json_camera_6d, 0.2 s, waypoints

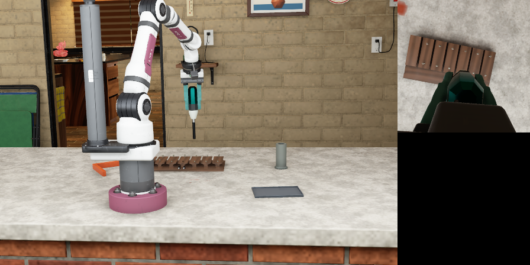R -21 -97 1932, 3 89 46, 100 -4 2, 33. Camera 487, -2 -98 -18
{"arm": {"position": [-0.021, -0.097, 1.932], "rotation": [-0.032, -0.458, 0.888, 0.999, -0.038, 0.016], "gripper": 0.033}}

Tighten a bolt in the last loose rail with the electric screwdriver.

{"arm": {"position": [-0.073, -0.086, 1.942], "rotation": [-0.151, -0.456, 0.877, 0.988, -0.052, 0.142], "gripper": 0.000}}
